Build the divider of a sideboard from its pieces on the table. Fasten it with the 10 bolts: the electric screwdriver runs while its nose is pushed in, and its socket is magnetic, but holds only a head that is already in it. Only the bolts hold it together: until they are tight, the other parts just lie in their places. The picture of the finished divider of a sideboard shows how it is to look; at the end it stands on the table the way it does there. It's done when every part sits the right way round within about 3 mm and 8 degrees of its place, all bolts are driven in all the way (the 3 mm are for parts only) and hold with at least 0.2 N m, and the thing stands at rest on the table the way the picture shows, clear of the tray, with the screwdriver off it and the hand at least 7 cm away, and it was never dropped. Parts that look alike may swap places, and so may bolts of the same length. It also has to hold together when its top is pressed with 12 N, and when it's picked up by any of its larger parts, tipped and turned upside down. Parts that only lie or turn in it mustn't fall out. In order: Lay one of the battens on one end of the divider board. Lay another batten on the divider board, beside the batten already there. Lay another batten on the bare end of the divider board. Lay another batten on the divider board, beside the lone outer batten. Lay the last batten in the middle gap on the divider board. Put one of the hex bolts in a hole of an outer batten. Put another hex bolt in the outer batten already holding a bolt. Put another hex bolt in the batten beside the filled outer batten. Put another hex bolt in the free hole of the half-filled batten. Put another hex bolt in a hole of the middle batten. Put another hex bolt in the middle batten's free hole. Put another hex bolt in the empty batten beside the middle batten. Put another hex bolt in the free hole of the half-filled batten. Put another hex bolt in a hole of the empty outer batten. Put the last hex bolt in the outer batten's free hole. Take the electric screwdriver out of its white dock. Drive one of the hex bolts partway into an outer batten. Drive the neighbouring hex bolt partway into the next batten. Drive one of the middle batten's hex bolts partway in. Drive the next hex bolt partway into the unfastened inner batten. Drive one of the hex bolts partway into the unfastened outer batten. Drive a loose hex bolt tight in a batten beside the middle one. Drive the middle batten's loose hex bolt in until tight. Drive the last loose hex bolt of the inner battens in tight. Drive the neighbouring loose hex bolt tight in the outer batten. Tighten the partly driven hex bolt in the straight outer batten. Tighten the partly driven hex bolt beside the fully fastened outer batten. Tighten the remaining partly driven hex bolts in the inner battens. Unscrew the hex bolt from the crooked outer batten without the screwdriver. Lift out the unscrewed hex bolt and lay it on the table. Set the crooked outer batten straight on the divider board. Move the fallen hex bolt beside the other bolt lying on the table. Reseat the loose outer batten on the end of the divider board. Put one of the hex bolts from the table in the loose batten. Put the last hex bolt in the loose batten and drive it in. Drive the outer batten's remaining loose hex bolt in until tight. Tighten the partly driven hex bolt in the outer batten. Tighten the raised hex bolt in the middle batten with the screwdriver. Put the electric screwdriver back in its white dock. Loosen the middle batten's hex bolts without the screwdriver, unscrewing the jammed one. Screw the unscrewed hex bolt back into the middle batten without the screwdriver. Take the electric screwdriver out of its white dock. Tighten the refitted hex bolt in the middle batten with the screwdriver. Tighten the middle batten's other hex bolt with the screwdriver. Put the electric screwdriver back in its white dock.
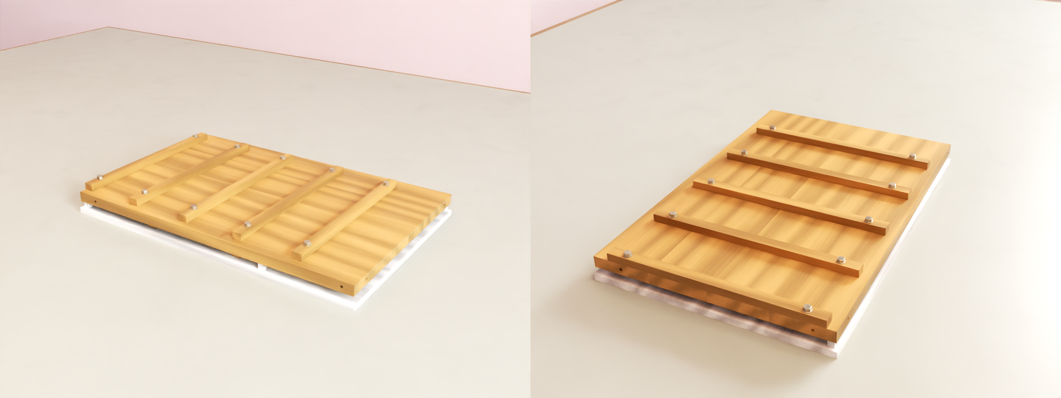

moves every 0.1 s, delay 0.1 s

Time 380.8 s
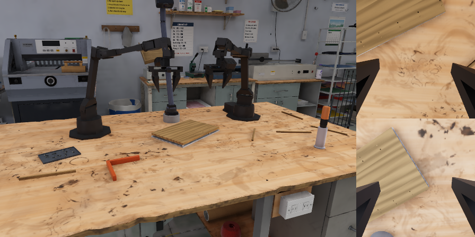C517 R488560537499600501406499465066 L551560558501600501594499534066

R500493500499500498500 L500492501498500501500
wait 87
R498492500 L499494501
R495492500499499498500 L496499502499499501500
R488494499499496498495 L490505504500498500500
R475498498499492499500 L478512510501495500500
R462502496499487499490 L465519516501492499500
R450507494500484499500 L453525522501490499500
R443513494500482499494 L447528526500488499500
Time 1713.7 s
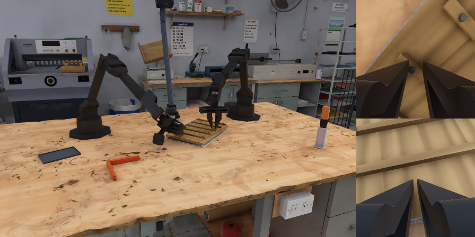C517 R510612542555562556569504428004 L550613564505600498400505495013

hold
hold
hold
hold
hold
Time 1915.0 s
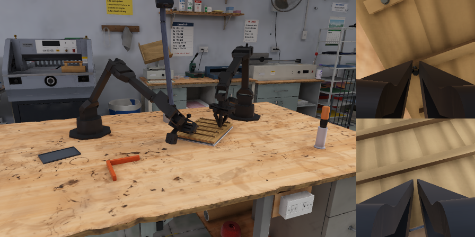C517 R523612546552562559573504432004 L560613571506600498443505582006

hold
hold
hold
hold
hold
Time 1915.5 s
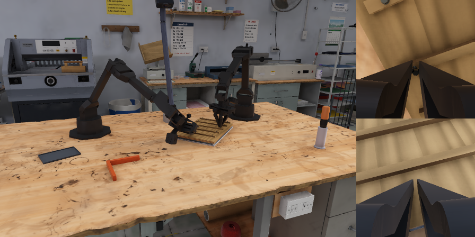C517 R523612546552562559573504432004 L560613571506600498443505582006

hold
hold
hold
hold
L497492497
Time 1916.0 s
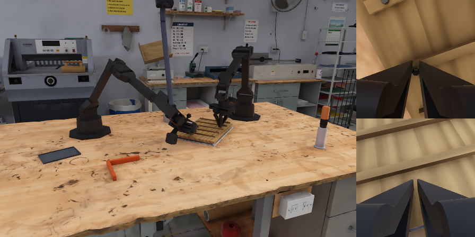C517 R523612546552562559573504432004 L560613571506600498443505582006

L496489496497500502500
L496486495
L496485495
hold
L496485495
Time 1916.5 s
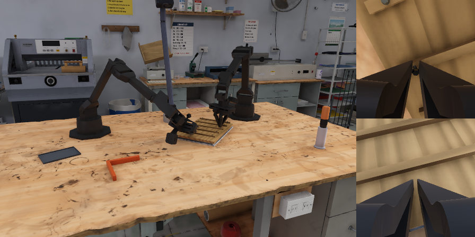C517 R523612546552562559573504432004 L560613571506600498443505582006

hold
hold
hold
hold
hold
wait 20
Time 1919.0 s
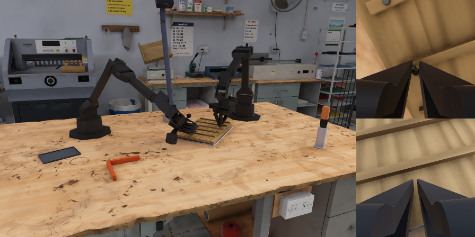C517 R523612546552562559573504432004 L560612571506600498443505582006

hold
L497487496
hold
hold
hold
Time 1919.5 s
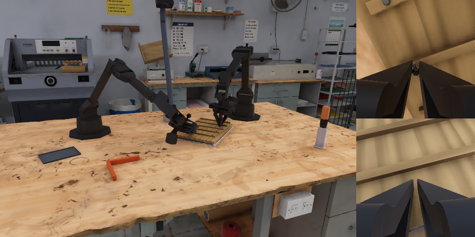C517 R523612546552562559573504432004 L560612571506600498443505582006

hold
hold
hold
hold
hold
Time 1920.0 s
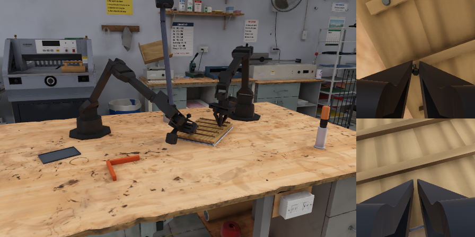C517 R523612546552562559573504432004 L560612571506600498443505582006

hold
hold
hold
hold
hold
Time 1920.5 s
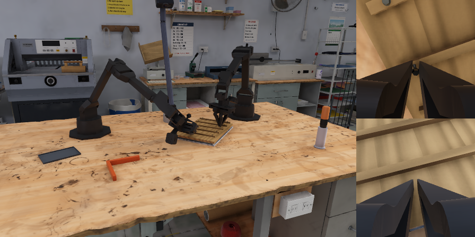C517 R523612546552562559573504432004 L560612571506600498443505582006

hold
hold
hold
hold
hold
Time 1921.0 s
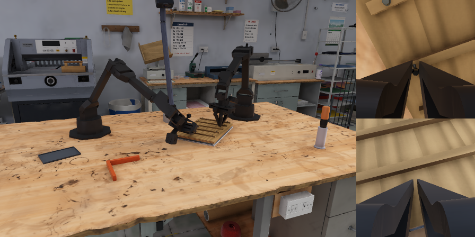C517 R523612546552562559573504432004 L560612571506600498443505582006

hold
hold
hold
hold
hold
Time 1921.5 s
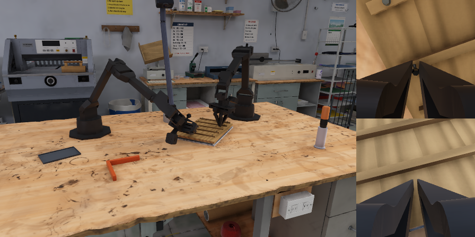C517 R523612546552562559573504432004 L560612571506600498443505582006

hold
hold
hold
hold
L497491496
L497496496498500501500
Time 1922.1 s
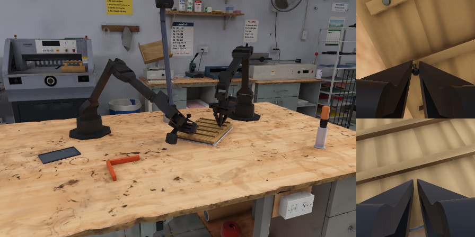C517 R523612546552562559573504432004 L560612571506600498443505582006

L498500497499500501500
L499503498
L499504499500500501500
hold
L500500499
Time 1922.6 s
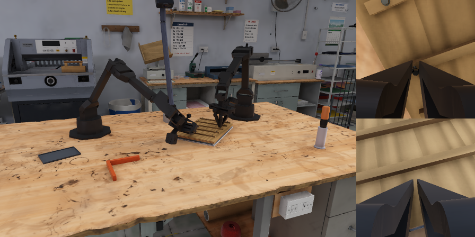C517 R523612546552562559573504432004 L560613570505600498443505582006

L500498499
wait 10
L500497499499500500500
L499497499499503500500
L499498499499508500500
L499497499500520500500
L499497499501533500500
L499497499502548499500
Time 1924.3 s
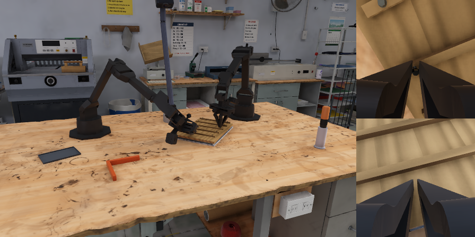C517 R523612546552562559573504432004 L560613570505600498450505587006

L499497499502559499500
L499497499502565499500
L499497499503567499500
L499497499503567499500
L499497499503568499500
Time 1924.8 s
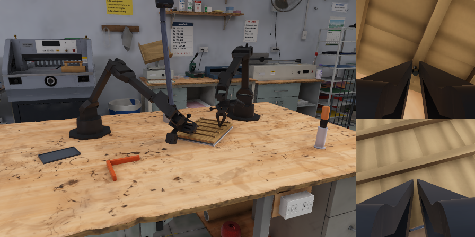C517 R523612546552562559573504432004 L560613570506600498531500595006

L499497499503568499500
L499497499503568499500
L498497499502568499500
L498497499502568499500
L498497499502568500500
